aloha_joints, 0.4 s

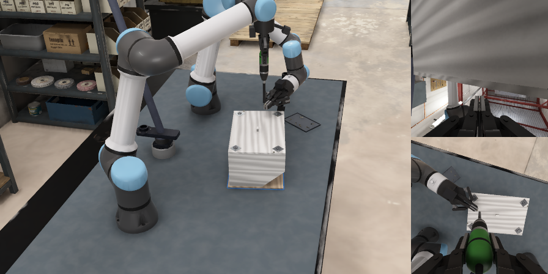R joints 44 18 57 75 90 28, 410 100 427, 1 0 -100, 27 -96 0, 35. L joints -10 14 115 51 30 10, 423 135 206, -34 -93 -10, 94 -34 0, 2. Camera 736 -1582 1143, -28 80 -53, 95 29 -6
[-0.170, 0.250, 2.001, 0.884, 0.525, 0.179, 0.02, 0.762, 0.317, 0.997, 1.317, 1.571, 0.488, 0.41]

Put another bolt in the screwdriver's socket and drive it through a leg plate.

[-0.170, 0.250, 2.001, 0.883, 0.525, 0.179, 0.00, 0.774, 0.348, 0.969, 1.320, 1.571, 0.500, 0.29]
